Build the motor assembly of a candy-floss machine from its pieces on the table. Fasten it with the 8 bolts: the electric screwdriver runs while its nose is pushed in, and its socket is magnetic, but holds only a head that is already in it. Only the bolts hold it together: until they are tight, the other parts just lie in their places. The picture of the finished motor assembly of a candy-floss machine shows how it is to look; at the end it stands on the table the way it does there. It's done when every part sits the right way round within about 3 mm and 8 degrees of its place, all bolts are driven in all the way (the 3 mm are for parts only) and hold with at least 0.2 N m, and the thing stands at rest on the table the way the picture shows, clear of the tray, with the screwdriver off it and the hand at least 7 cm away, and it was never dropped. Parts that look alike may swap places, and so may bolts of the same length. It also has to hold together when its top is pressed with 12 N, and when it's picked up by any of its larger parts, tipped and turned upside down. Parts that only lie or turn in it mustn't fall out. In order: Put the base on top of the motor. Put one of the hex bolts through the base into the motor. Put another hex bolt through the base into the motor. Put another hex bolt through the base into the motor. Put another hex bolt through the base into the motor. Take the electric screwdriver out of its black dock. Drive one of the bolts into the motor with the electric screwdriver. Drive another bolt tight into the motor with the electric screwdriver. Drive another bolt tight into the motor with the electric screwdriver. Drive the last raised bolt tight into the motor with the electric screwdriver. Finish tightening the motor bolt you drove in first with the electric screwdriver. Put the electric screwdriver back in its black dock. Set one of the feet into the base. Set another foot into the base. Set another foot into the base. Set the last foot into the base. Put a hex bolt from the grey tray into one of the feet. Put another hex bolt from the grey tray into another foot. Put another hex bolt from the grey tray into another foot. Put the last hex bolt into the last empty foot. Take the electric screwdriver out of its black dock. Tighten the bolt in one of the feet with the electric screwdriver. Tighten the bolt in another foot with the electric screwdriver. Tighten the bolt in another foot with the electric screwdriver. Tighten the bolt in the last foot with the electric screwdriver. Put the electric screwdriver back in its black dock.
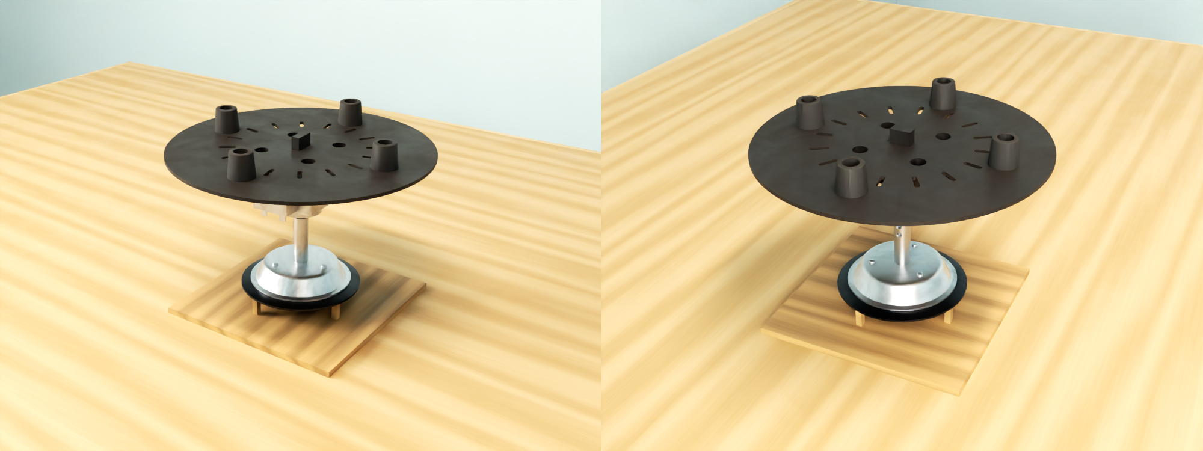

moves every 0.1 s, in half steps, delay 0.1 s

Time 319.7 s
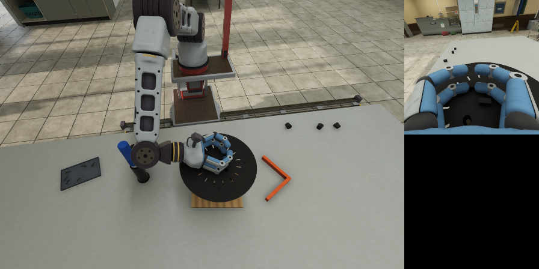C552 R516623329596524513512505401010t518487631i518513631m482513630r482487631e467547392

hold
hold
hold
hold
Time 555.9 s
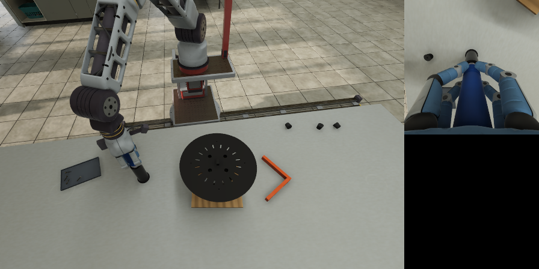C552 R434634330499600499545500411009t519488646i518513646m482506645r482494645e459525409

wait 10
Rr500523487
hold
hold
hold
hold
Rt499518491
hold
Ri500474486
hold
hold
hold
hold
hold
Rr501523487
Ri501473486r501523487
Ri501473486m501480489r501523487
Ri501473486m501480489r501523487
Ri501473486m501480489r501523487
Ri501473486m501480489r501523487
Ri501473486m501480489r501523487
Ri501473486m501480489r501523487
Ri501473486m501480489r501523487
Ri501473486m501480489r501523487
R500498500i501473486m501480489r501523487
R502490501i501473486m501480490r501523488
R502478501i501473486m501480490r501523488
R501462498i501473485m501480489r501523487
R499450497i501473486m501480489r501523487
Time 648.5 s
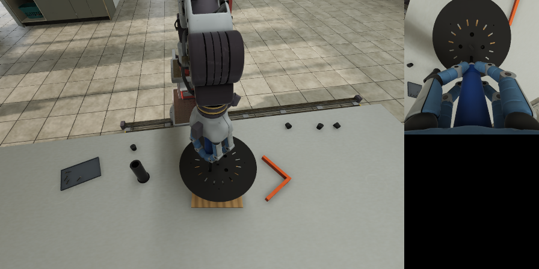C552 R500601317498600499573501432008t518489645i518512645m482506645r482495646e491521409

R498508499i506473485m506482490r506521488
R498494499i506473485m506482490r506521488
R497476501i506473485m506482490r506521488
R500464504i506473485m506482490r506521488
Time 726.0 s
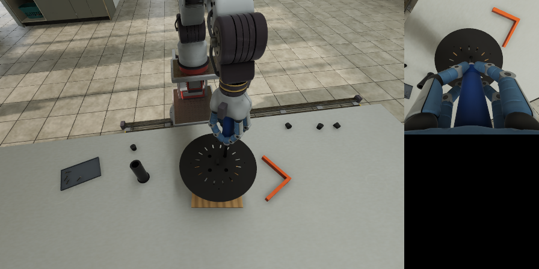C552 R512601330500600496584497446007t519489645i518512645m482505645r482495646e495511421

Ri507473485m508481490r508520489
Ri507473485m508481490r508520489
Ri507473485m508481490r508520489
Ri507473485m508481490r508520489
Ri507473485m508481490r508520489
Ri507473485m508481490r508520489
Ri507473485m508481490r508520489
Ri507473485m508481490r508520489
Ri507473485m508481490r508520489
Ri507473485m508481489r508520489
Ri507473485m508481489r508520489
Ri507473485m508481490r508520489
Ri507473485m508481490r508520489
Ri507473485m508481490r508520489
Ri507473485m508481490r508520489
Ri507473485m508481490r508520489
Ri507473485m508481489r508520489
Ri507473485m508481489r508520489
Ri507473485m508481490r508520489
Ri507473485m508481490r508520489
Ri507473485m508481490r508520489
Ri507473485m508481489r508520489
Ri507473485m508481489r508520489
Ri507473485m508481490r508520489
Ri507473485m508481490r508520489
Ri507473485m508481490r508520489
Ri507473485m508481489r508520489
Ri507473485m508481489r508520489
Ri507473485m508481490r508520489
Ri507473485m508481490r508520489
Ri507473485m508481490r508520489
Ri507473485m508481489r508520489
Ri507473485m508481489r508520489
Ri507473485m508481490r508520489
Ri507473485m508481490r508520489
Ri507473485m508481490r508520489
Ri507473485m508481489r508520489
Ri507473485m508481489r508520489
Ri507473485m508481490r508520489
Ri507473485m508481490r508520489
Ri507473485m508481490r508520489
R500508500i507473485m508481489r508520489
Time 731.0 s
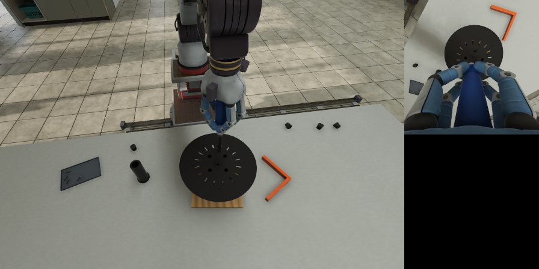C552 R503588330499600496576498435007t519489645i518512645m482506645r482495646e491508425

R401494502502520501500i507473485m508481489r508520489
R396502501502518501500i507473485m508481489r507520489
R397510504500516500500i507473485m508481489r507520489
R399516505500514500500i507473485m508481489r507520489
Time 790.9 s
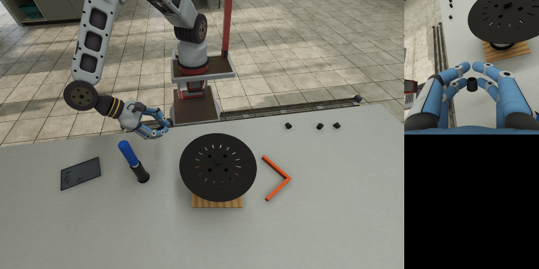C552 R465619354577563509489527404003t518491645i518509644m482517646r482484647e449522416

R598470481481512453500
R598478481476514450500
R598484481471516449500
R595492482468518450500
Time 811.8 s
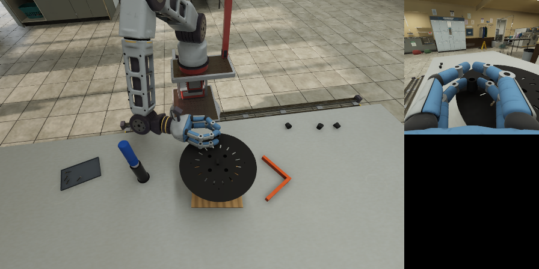C552 R505620345597501477477500403003t518491645i518509644m482517646r482484647e457535402

R500510500
hold
Rt500498500i500502501m500494498r500506498
Rt500493501i500508502m500500499r500500499
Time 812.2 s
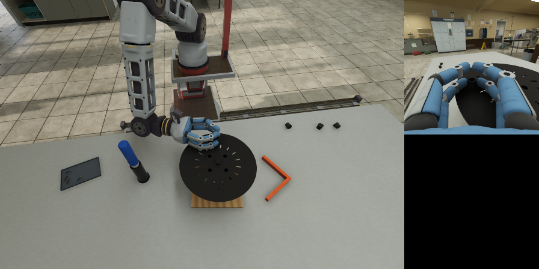C552 R505621345597501477477500403003t518490645i518509644m482517646r482484647e457537401

Rt500488502i500512503m500505500r500494500
Rt500489501i500512502m500506500r500493500
Rt500493501r500494500
Rr500497500
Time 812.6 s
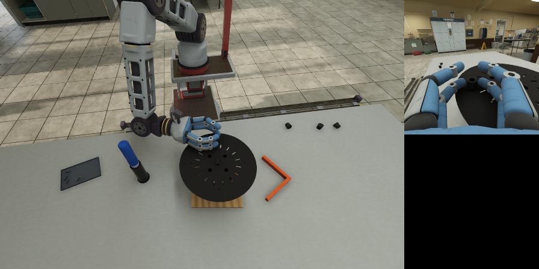C552 R505621345597501477477500403028t518478646i518522646m482522646r482478646e457537401

hold
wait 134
Rt500499500i500501500m500501500r500499500
R500490500t500497500i500503500m500503500r500497500
R500474500
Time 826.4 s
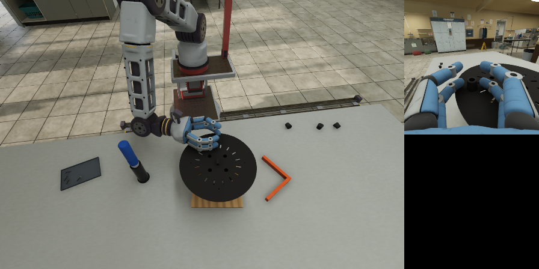C552 R505620345597501477477500403033t518476647i518524647m482524646r482476646e457536401

R503464502
R507464504
R517470510502494505500
R531480518503486511500
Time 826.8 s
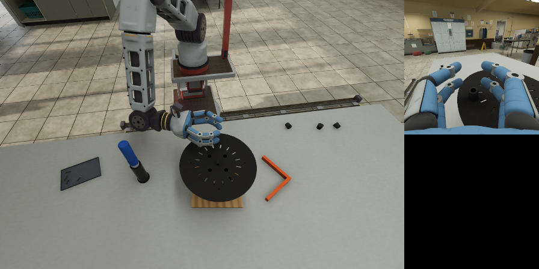C552 R507613346598503479479500402036t518474647i518526647m482526646r482474646e459530405

R543486522505474519500
R551488524508460527500
R560490529506454533500
R570492535505452537500
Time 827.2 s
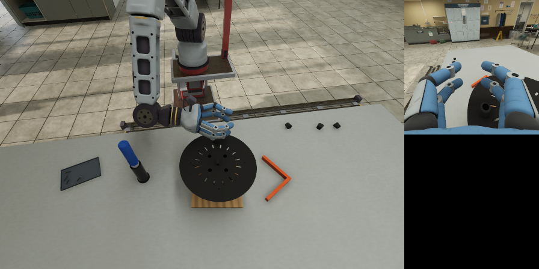C552 R518611352597522505504503400036t518474647i518526647m482526646r482474646e468524408

R579496540499452538500
R584498543495452538500
R587502544493454537500
R591504546489456535500
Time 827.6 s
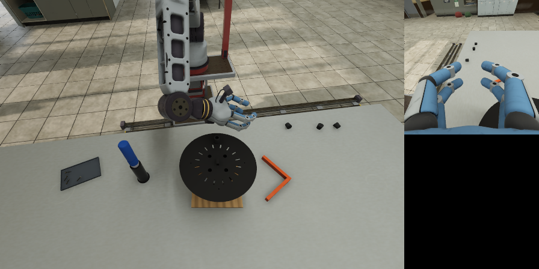C552 R536611362580548536538506408036t518474647i518526647m482526646r482474646e484519411

R592510545485456535500
R592514545483456534500
R591522546481458530500
R587522549478460527500
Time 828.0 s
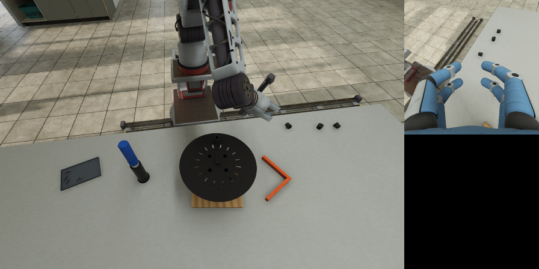C552 R555615373550570550564508424036t518474647i518526647m482526646r482474646e502517416

R586526551475460525500
R586530551471458523500
R586538551469456519500
R584546550467456518500
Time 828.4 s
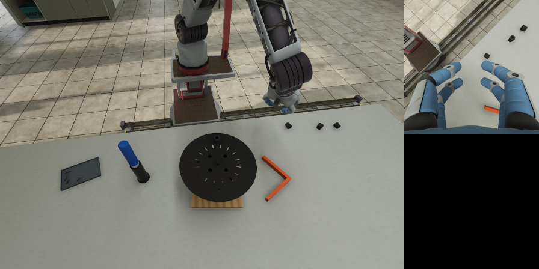C552 R573623384522587545584507446036t518474647i518526647m482526646r482474646e519516424

R578554549464456514500
R571558545464456512500
R562564537464454507500
R553572532461454504500
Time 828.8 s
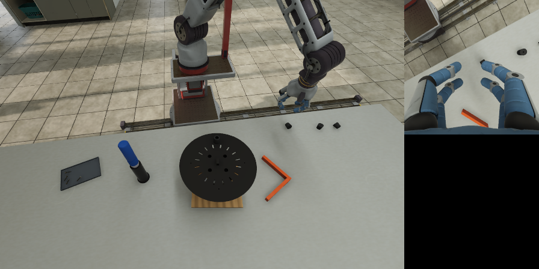C552 R588636393501597524597505476036t518474647i518526647m482526646r482474646e534518433

R538576526463456500500
R526574519470460497500
R514564512475468495500
R505552507480474495500
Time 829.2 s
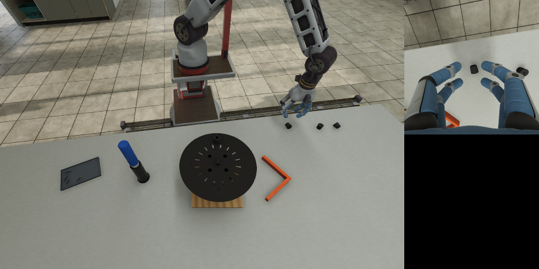C552 R594652397499600500600501505036t518474647i518526647m482526646r482474646e543521438

R501532503489484496500
hold
hold
R500500500
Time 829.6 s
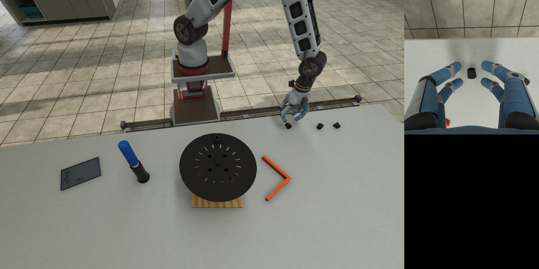C552 R594656397501600495599500512036t518474647i518526647m482526646r482474646e544522438

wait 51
R500502500
R499514502500494500500
R497526501500488500500
R496534503500488500500
R498532503500492500500
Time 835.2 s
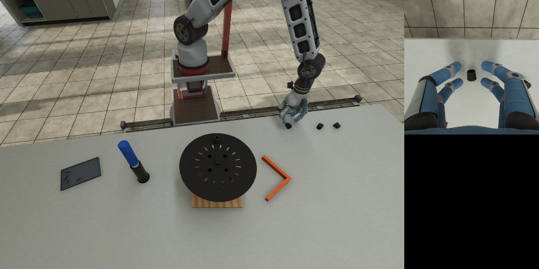C552 R594660397501600496598500518036t518474647i518526647m482526646r482474646e546524437

R501528503
R500524500500498500500
R500514500
hold
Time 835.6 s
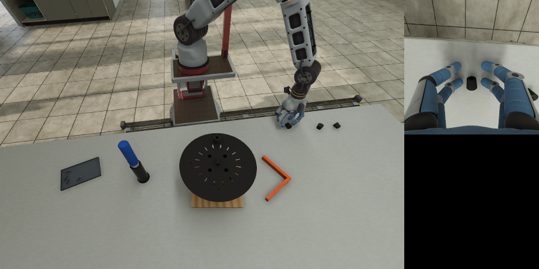C552 R593665398501600496598500521036t518474647i518526646m482526646r482474646e548527436

hold
R498502499
hold
R500502500
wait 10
Ri500499501
hold
hold
hold
hold
hold
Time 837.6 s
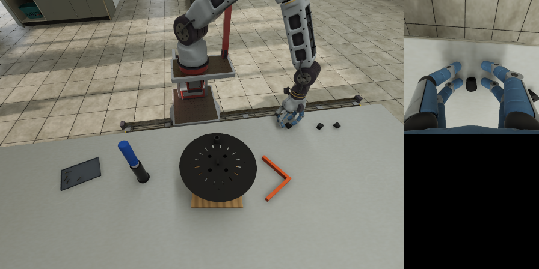C552 R593665398502600496598499521036t518474647i518526647m482526646r482474646e548527435

hold
Ri500501500
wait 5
Rt500502500i500498500m500499500r500502500
Rt500506500i500494500m500495500r500505500
Rt500509500i500491500m500492500r500508500
Rt500511500i500488500m500489500r500510500
Rt500505500i500494500m500494500r500505500
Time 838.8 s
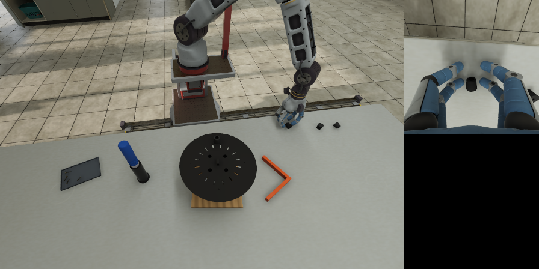C552 R594665398502600496598499521025t518481647i518522647m482521646r482480646e548527435

Rt500504500i500494500m500495500r500505500
Rt500502499i500496499m500497499r500503499
Rt500505498i500491497m500492497r500508497
Rm500492497r500509497
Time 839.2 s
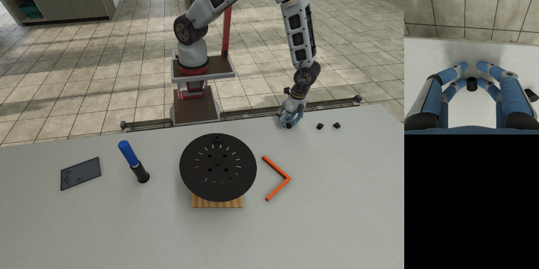C552 R594665398502600496598499521013t518487646i518516647m482517647r482483647e548527435

Rt500503499m500492497r500508497
hold
hold
hold
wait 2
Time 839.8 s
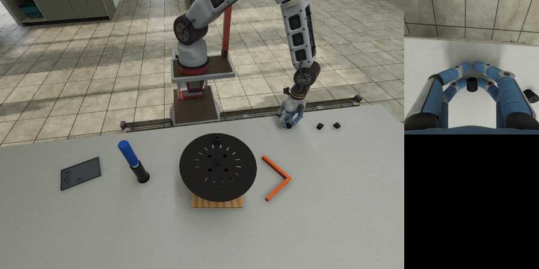C552 R593665398501600496598500521003t518491645i518509644m482517646r482484646e548527435

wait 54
R500494500
R500478500
R499462497502506501500
R497450496511520501500
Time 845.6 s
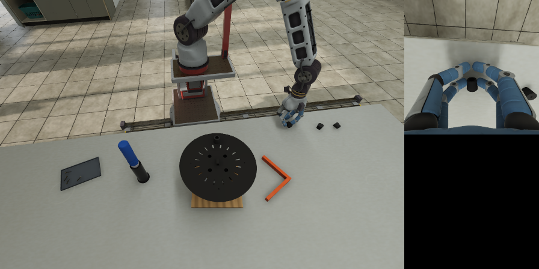C552 R593661397501600496598500519003t518491645i518509644m482517646r482484646e546525437

R491440492520534502500
R479428484527546501500
R465422476531552499500
R452420466532554495500
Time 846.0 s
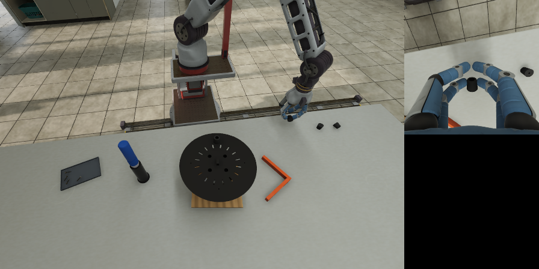C552 R589646395502599514599500487003t518491645i518509644m482517646r482484646e538520434

R438424459534552492500
R429430451535552487500
R422438447533550486500
R417444444529548484500
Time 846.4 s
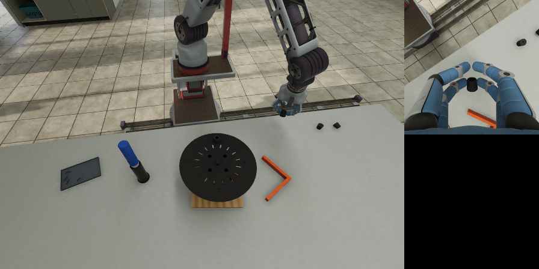C552 R575630385520592534586500450003t518491645i518509644m482517646r482484646e521515427

R415452443527546481500
R413458442525546480500
R412464444523544479500
R411466446520542477500
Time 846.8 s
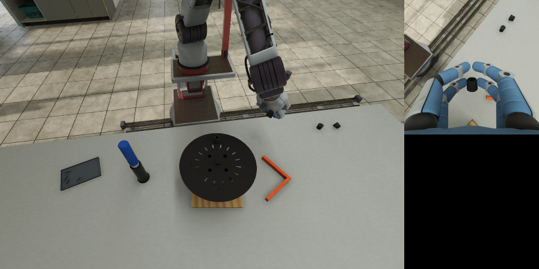C552 R557620373546580539564501423003t518491645i518509644m482517646r482484646e504514420

R410470447516542475500
R410476445515542474500
R408480444513542473500
R406482443511542472500
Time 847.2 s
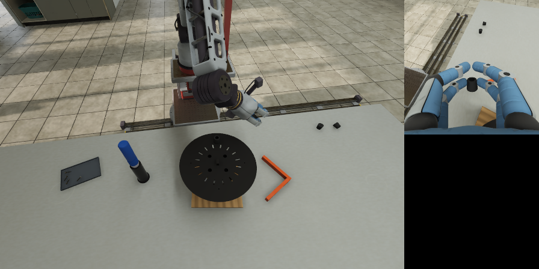C552 R538614360571564529537501407003t518491645i518509644m482517646r482484646e488515416

R405484444508542470500
R406488443506544469500
R406490443504546468500
R409494442501546466500
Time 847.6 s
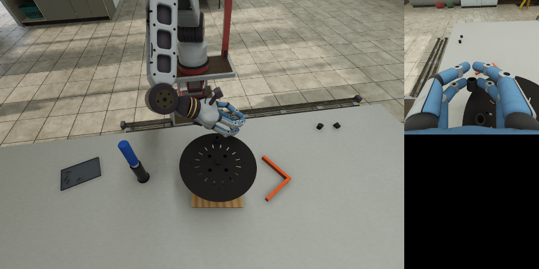C552 R518610347589545504504501400003t518491645i518509644m482517646r482484646e472518413

R411498441496548466500
R414500445492552466500
R420504451490554465500
R426510456487554465500
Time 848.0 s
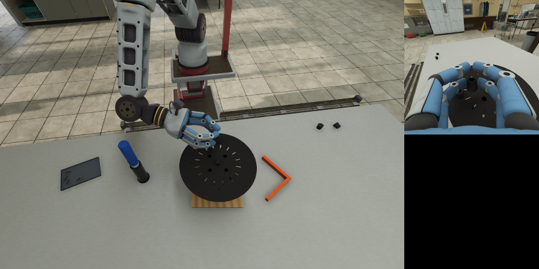C552 R499610334593520468467500406003t518491645i518509644m482517646r482484646e459524410

R435516461487546474500
R442520465490530485500
R453524469495514493500
R470528481
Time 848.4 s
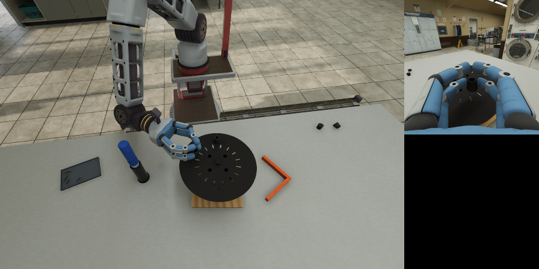C552 R486613325584505446446500416003t518491645i518509644m482517646r482484646e452531407

R484524491
R495512497500502500500
hold
hold
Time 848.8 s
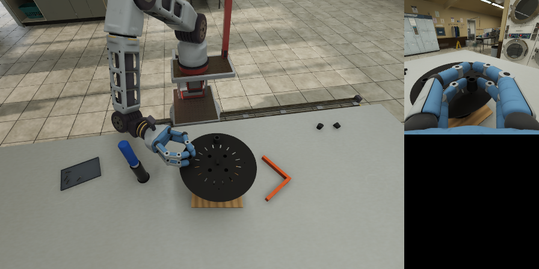C552 R484616324584504445445500416003t518491645i518509644m482517646r482484646e450534405

hold
R500500500
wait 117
R503508499
R504518500497500501500
R502522501
R500518500
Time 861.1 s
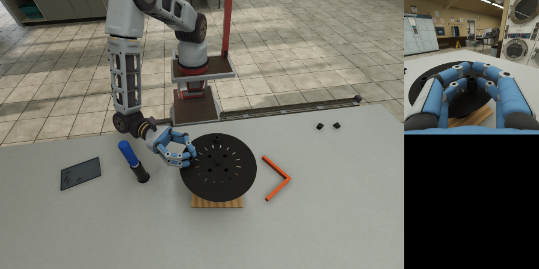C552 R484619324584504445445499416003t518491645i518509644m482517646r482484646e450536404

R500510500
hold
R500500500t500498500i500502500m500494498r500505498
Rt500493501i500507501m500500499r500500499
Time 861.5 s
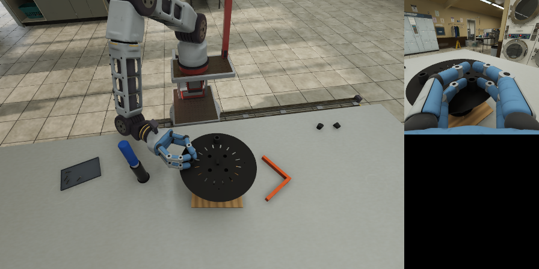C552 R484621324584504445445499416003t518491645i518509644m482517646r482484646e450537403

Rt500488502i500512502m500505500r500495500
Rt500489501i500512502m500506500r500494500
Rt500493501m500506501r500494501
Rm500503501r500497501
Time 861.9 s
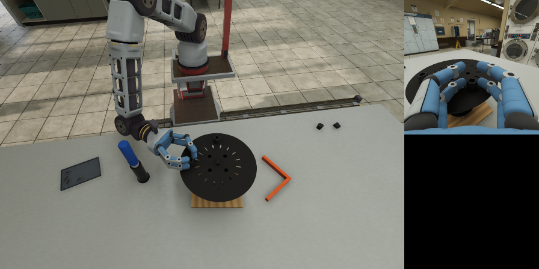C552 R484621324584504445445499416026t518479646i518521646m482521646r482479646e450537403

hold
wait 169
R500498500t500499500i500501501m500501500r500499500
R500484500t500497500i500503501m500503500r500497500
R502468501i500503500
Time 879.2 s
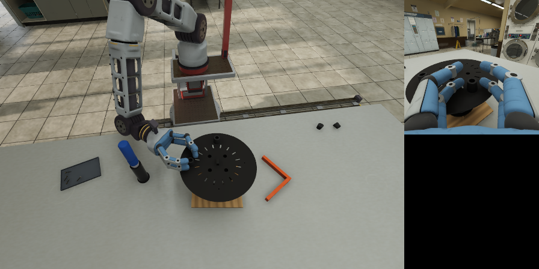C552 R484619324584504445445499416033t518476647i518524647m482524647r482476647e450536404

R503460504
R509460505
R531466515
R558476528
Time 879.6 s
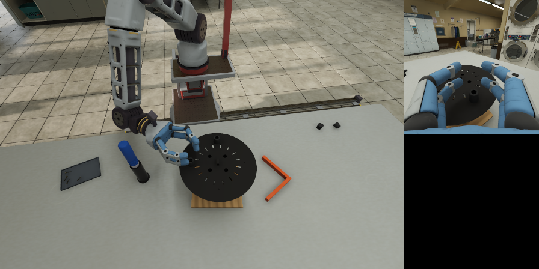C552 R487611325583504445445499416036t518474647i518526647m482526647r482474647e453529408

R580490538
R593500543502498501500
R597508540508486502500
R595512539515474506500
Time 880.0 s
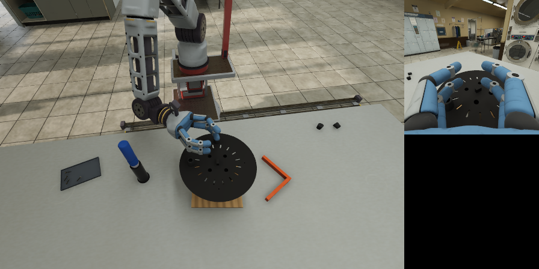C552 R506611334586506449448500414037t518474647i518526647m482526647r482474647e464523409

R594514537522460510500
R597512536526452515500
R595514535529452518500
R595514539525456521500
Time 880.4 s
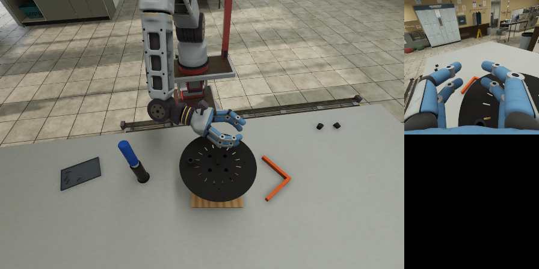C552 R528614343596522480477514404037t518474647i518526647m482526647r482474647e474522409

R597516540521460523500
R597518540520462525500
R597520540517464528500
R598522539514468528500
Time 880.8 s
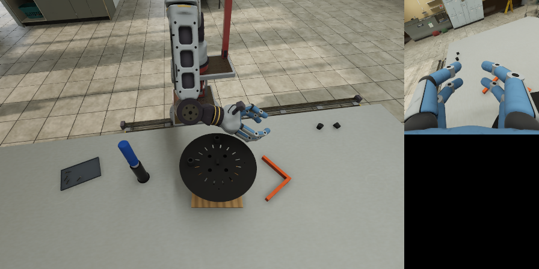C552 R548618353591540512501526403037t518474647i518526647m482526647r482474647e488522408

R599522540513470530500
R598526539510470531500
R598526539506472531500
R598526539503474531500
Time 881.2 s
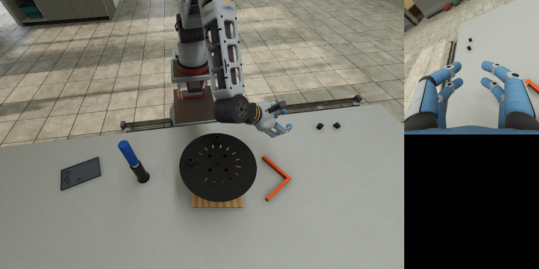C552 R569624363574558534516535408037t518474647i518526647m482526647r482474647e504525409

R598526539500476532500
R598528539496476532500
R599530540493476533500
R601534541491478532500
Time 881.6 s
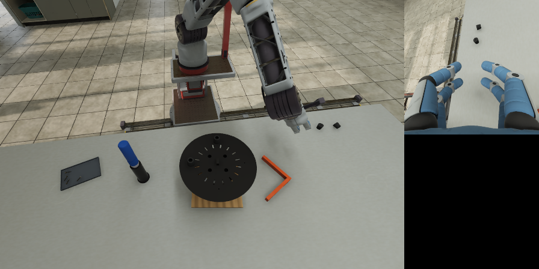C552 R590631372550574545524538411037t518474647i518526647m482526647r482474647e522530412

R600534542485480531500
R597536543481480530500
R596538542476480530500
R594542541473480528500
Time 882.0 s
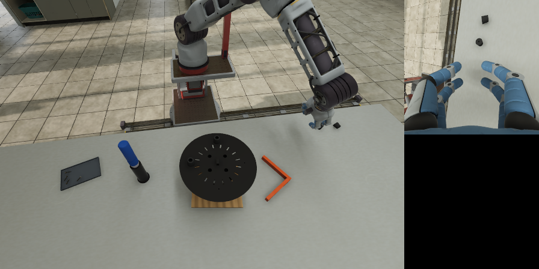C552 R611640381524588540529532410037t518474647i518526647m482526647r482474647e542537418

R593542543465478526500
R589546541459478523500
R574542535456480517500
R555540529458482509500
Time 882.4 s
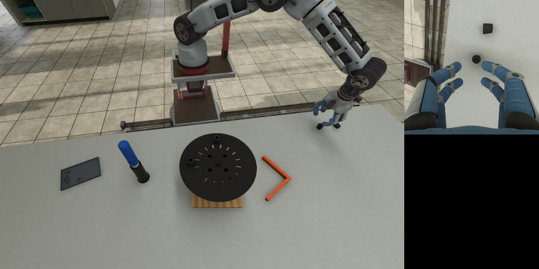C552 R629650389504599515540512409037t518474647i518526647m482526647r482474647e558545430

R537532521471488502500
R521528512486494501500
R507518504
hold
